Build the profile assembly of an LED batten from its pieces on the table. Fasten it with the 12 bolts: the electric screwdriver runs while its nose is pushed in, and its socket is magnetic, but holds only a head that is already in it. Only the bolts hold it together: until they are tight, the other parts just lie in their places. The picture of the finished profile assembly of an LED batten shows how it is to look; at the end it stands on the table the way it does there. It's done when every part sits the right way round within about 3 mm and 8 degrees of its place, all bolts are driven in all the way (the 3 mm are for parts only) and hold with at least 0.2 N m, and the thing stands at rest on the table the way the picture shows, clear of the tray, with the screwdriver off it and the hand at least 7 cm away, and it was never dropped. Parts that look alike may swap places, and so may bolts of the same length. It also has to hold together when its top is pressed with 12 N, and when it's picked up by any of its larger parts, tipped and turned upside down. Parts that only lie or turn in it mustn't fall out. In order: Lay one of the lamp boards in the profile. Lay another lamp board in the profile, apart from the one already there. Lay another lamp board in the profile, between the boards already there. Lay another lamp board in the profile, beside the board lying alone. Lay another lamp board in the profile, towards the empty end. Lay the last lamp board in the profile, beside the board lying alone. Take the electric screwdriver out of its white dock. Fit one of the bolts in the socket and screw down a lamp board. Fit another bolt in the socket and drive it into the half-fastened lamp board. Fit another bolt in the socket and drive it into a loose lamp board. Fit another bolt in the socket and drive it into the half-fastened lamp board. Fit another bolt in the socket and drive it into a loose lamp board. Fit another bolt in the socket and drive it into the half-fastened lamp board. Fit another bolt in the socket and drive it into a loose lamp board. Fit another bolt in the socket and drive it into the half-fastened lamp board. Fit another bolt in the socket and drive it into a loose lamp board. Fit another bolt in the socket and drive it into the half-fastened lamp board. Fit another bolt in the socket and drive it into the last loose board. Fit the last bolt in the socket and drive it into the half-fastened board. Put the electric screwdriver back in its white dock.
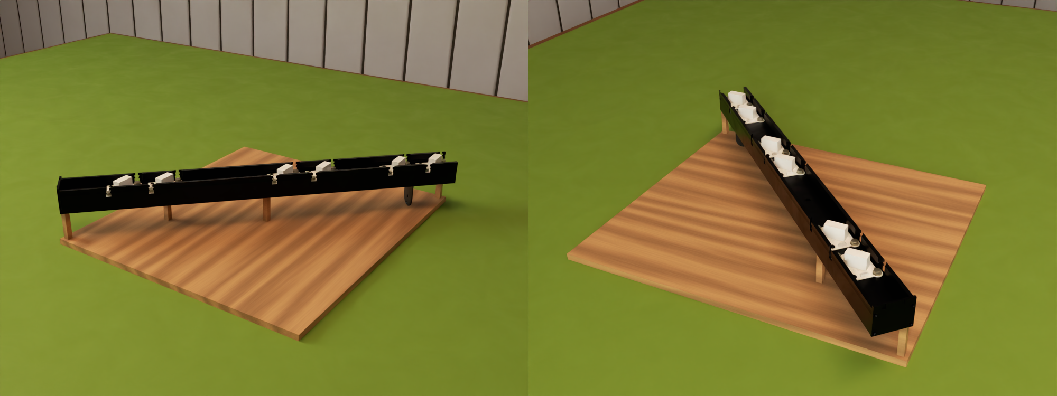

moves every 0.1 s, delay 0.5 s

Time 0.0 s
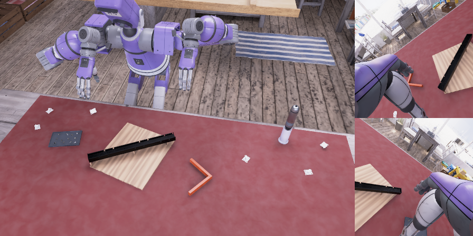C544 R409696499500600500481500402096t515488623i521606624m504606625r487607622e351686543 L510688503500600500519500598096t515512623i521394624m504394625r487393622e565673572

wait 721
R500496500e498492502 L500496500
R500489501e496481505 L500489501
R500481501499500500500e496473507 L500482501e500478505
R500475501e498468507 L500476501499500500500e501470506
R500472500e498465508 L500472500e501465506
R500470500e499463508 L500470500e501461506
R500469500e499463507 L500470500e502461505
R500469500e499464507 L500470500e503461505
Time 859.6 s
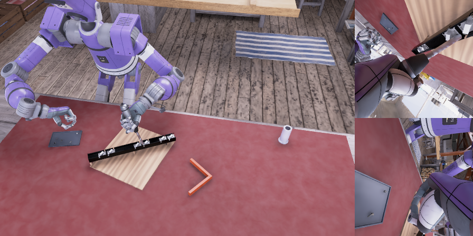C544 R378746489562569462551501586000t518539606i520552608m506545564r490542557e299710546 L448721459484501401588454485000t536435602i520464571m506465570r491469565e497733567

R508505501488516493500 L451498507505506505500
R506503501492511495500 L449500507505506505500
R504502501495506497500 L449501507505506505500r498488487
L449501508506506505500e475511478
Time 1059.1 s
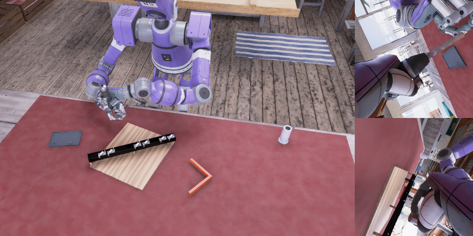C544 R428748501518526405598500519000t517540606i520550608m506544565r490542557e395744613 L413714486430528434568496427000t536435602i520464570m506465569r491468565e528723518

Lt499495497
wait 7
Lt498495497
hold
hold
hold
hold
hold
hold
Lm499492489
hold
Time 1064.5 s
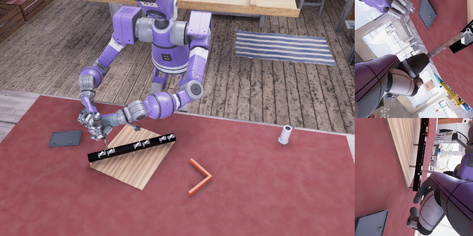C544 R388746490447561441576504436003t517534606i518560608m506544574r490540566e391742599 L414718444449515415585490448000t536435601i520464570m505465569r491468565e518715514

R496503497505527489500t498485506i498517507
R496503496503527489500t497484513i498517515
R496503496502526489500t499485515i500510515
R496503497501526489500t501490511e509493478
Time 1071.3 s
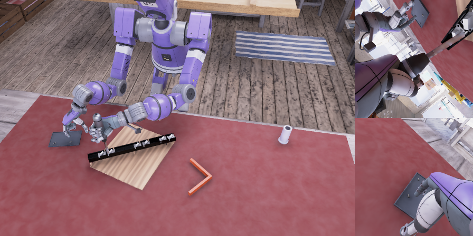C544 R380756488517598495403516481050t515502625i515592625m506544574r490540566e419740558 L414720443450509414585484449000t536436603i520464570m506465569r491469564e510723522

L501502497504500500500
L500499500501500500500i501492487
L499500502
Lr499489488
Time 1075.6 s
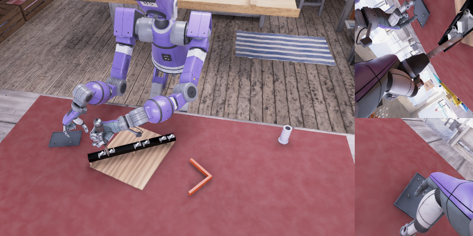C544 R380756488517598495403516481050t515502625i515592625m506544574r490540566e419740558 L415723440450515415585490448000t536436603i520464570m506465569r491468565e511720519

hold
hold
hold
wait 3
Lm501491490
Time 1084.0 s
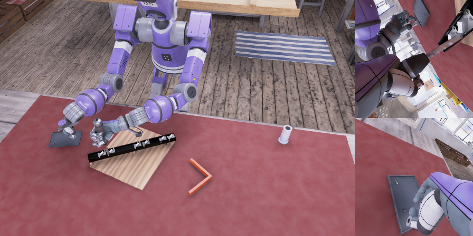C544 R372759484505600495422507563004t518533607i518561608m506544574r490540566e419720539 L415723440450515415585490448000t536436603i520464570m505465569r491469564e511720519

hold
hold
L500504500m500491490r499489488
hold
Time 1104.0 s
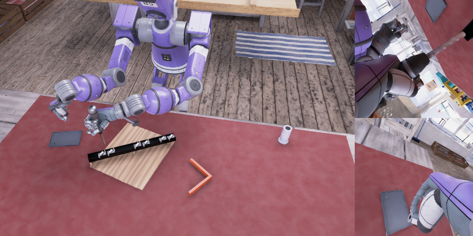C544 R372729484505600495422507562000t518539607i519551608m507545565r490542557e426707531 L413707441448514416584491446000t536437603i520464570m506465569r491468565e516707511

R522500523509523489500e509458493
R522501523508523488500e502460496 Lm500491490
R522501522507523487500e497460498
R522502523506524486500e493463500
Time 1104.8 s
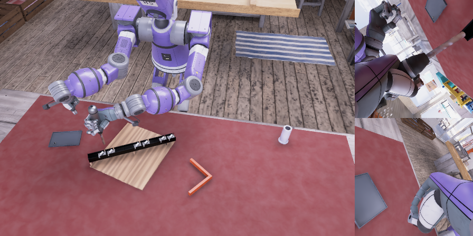C544 R384729497527596504461507592000t518539607i519551608m507545565r490542557e435683525 L413706441448514416584491447000t536437603i520464570m505465569r491468565e516706511

R521507515499526484500e479473509
R520505510496526485500e476470512 L500494500
R521510508495526485500e474475513
R521511502494525486500e478485511 Lr498489488
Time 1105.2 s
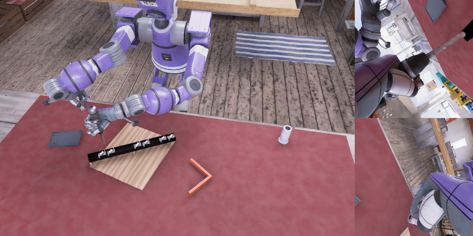C544 R395730506548588496498505600000t517539607i519551608m507545565r490542557e431668526 L413707441448515416584491447000t536437603i520464570m505465569r491468565e516706512

R520513496493525487500
R519515491492525488500
R520517485490525489500
R521519483489526490500e504517493 Li501492488m500491489
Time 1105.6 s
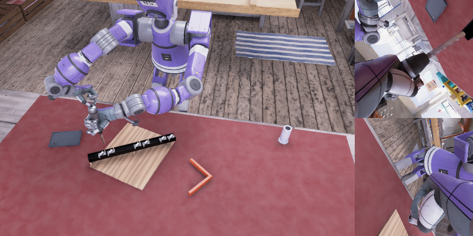C544 R404732512561574472537504593000t517539607i519551608m507545565r490542557e422656530 L413706441448514416584491446000t536437603i520464570m506465569r491468565e516706511

R521519485488526491500e519526486 Lr499489487
R522519489487525493500e528533484
R523518493487524495500e535537486
R519515499489519497500e534534490
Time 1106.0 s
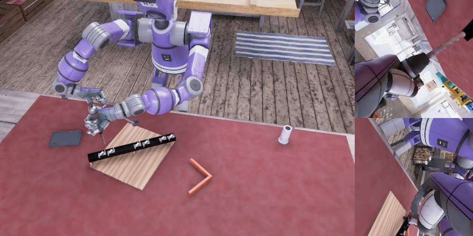C544 R413737509558557442570502571000t517539607i519551608m507545565r490542557e415653533 L413707441448514416584491447000t536437603i520464570m506465569r490468565e517707511

R514508503492513498500e528525494
R507504503496507499500 Lr500489488
R503503502e507507499
Lm499491490
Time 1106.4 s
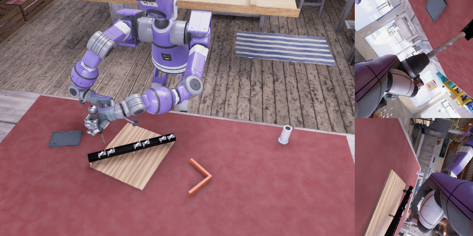C544 R422745501536538415592500539000t517539607i519551608m507545565r490542557e421663528 L413706441448514416584491447000t536437603i520464570m506465569r490469565e516706511

hold
R500500500499500500500
hold
hold
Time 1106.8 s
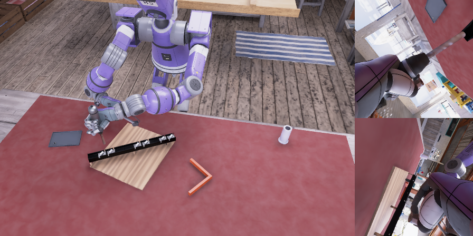C544 R428749501518527405598500519000t517539607i519550608m507545565r490542557e432673525 L413707442448515416584491446000t536437603i520464570m506465569r491468565e516707511

L501499502
L502499508m500491489
L505500516501501499500
L510500527501503499500r499489487
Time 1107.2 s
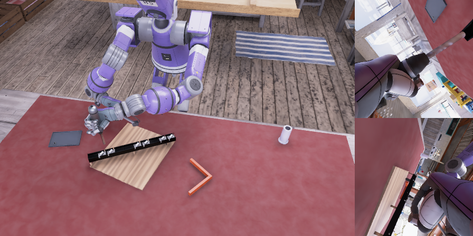C544 R428749501518526405598500519000t517539607i519550608m507545565r490542557e433674525 L413707441448514416584491447000t536437603i520464570m505465569r491468565e516706511

L515500537500503500500
L516500543500503500500m501491490
L515500546501504500500
L515501546502504500500
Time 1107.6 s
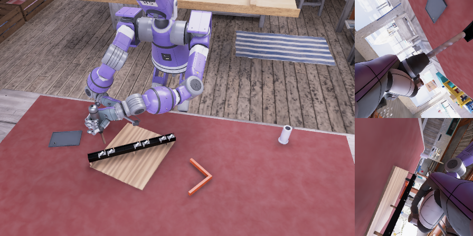C544 R428749501518525405598500519000t517539607i519550608m507545565r490542557e433674525 L414707443448514416584491447000t536437603i520464570m505465569r491468565e518707511

L515504541502504501500
L513511530505503503500
Rt501503499 L510518518509502506500
L507523507511501508500
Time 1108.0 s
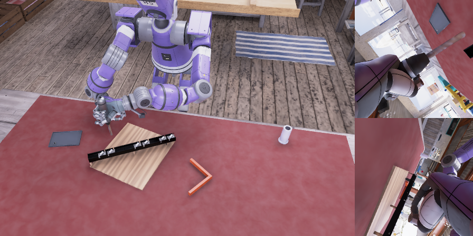C544 R428749501518525405598500519000t517539607i519550608m507545565r490542557e433674525 L419707458445514418582490443000t536437603i520464570m505465569r491468565e529714513

L507526500512501508500i502492487e511514511
L505524497511501508500
L504521496510500508500m500491489
L503515496507500505500
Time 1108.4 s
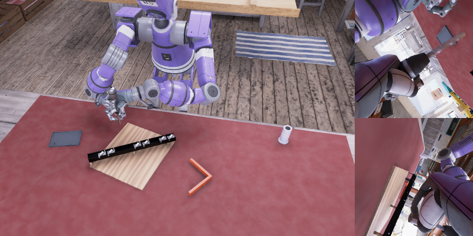C544 R428749501518525405598500519000t517539607i519550608m507545565r490542557e433674525 L425710475440516421579494439000t536437603i520464570m506465569r491468565e539722518

L502510497505500503500
Le503496497
hold
Lm499491490
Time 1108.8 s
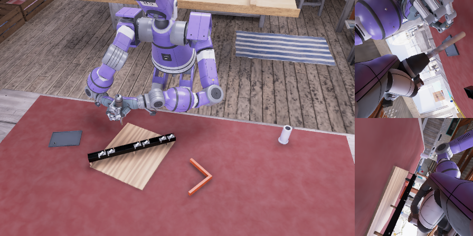C544 R428749501518525405598500519000t517539607i519550608m507545565r490542557e433674525 L428721477436520425577515438000t536437603i520464570m506465569r491468565e544728523

L500500500
hold
hold
Li501492488
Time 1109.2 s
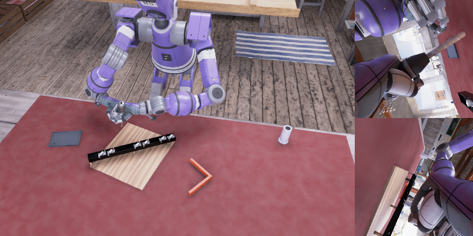C544 R428749501518525405598500519000t517539607i519550608m507545565r490542557e433674525 L429726476435522427576524440000t536437603i520464570m506465569r491469565e546727523

hold
Lm500491490
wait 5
Lm501491490
hold
Lr498489488
hold
hold
hold
hold
Lr499489488
Lm500491489
hold
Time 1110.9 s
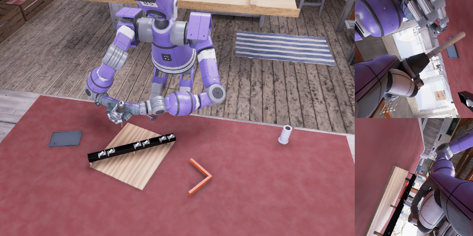C544 R428749501518525405598500519000t517539607i519550608m507545565r490542557e433674525 L429726476435522427576524440000t536437603i520464570m506465569r491468565e546727523

hold
Lr500489487
hold
hold
hold
hold
Lm499491490
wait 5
L499498501500501499500m500491490r499489488
L498496502499502498500
L496492505496505497500i502492487
L494487510494508495500
L492484513492510494500
L490483513491511494500m501491489
L489482513491511495500
L490481512491511495500
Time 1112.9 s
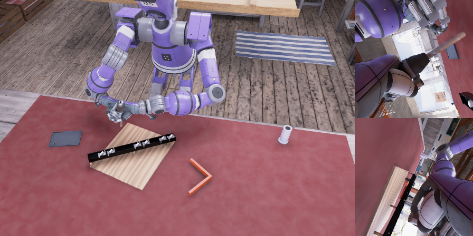C544 R428749501518525405598500519000t517539607i519550608m507545565r490542557e433674525 L428725477434521428575521438000t536437603i520464570m505465569r491468565e546726522

L490483512492512496500
L489488512495514497500
L490493512499515499500
L491498512503516501500
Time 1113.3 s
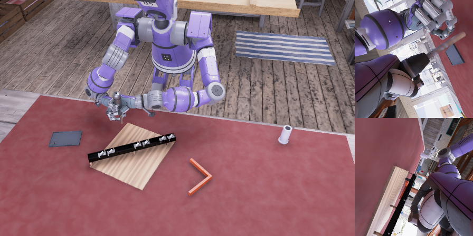C544 R428749501518525405598500519000t517539607i519550608m507545565r490542557e433674525 L424718482425517436566507425000t536437603i520464570m506465569r491468565e545720518

L492502511505515502500m500491490
L493502511506514502500
L494502509505512501500
L496501507504509500500
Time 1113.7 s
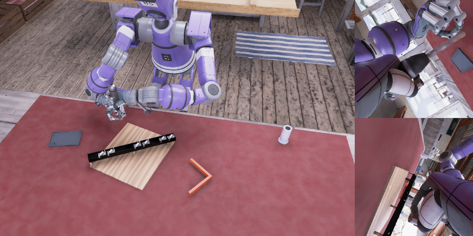C544 R428749501518525405598500518000t517539607i519550608m507545565r490542557e433674525 L419711488415515450550495413000t536437603i520464570m506465569r491468565e539717515

L497501504503505499500m499491489
L499500501501502499500i501492487e499496498
L500499500r498489487
hold
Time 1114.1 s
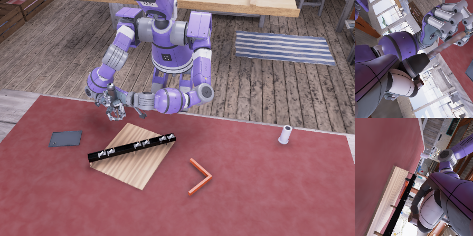C544 R428749501518526405598500518000t517539607i519550608m507545565r490542557e433674525 L415712494405514471529503404000t536437603i520464570m506465569r491468565e531720516

hold
hold
hold
Lm500491490r499489487
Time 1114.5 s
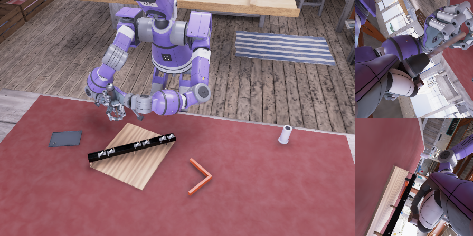C544 R428749501518525405598500519000t517539607i519550608m507545565r490542557e433674525 L414713496403514478523506403000t536437603i520464570m505465569r491468565e527720516

hold
hold
Lr500489488
hold
Lm501491490
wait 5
Lm500491490
Li501492488
hold
hold
hold
hold
L503500497499501502500i502492488m499491490
L505501494498502504500r499489488
L503502496498502503500
L500502500
L498501502
hold
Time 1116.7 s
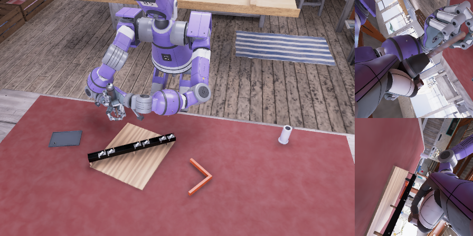C544 R428749501518525405598500519000t517539607i519550608m507545565r490542557e433674525 L414713496403514478523506403000t536437603i520464570m506465569r491468565e527720516

L499500501
L499501501
L499501502
L499500501m500491489
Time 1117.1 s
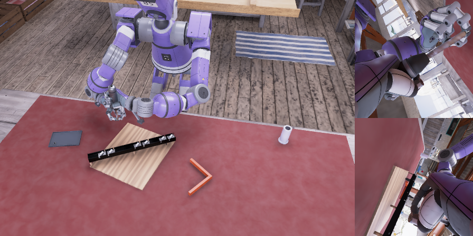C544 R428749501518526405598500519000t517539607i519550608m507545565r490542557e433674525 L415713494402509480520504402000t536437603i520464570m505465569r491468565e526722517

L498500501
L498501501
L499501500r498489487
L500500499
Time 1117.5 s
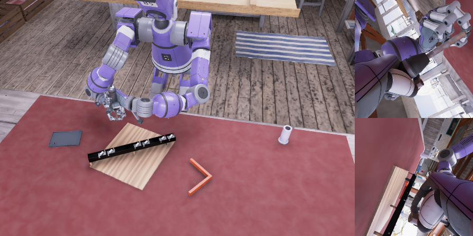C544 R428749501518525405598500519000t517539607i519550608m507545565r490542557e433674525 L414714495402509480520504402000t536437603i520464570m505465569r491468565e526722518

L501499499m501491489
L502500499
L502500500r499489487
L501500501
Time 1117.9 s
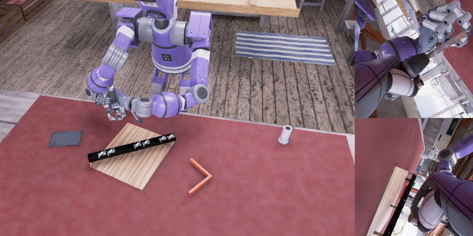C544 R428749501518526405598500519000t518539607i519550608m507545565r490542557e433674525 L414714495402509480520504402000t536437603i520464570m505465569r491468565e525722518

R500499501 L500500502
L499500502i501492488
L499500501m500491490
L498500500
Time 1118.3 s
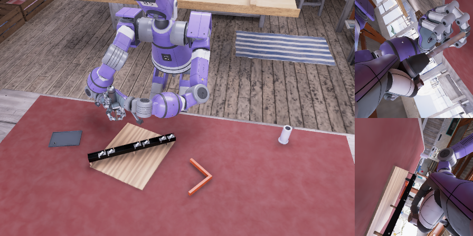C544 R428749501518526405598500519000t518539607i519550608m507545565r490542557e433674525 L414715495402509480520504402000t536437603i520464570m506465569r490469564e526722518

L499500499
L501500499
Lr500489488
L501499500
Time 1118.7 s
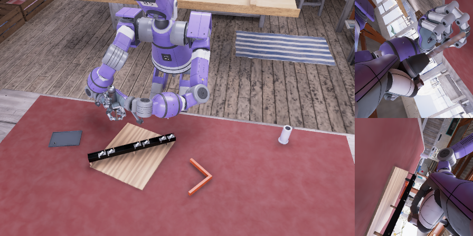C544 R428749501518526405598500518000t518539607i519550608m507545565r490542557e433674525 L414715496402509480520504402000t536437603i520464570m506465569r491469564e526723518

L500497499
L500495499
L501494499m499491490
L501493499
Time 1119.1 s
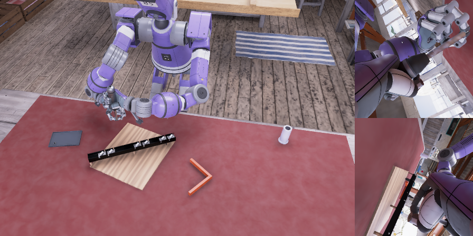C544 R428749501518525405598500519000t518539607i519550608m507545565r490542557e433674525 L414715495402509480520504402000t536437603i520464570m506465569r491469564e525722518

Rt500503499i501495496 L501493499
R500501500t500505497i500498498 L500493500i501492487
L500495500
Rt500504498 Lr499489487
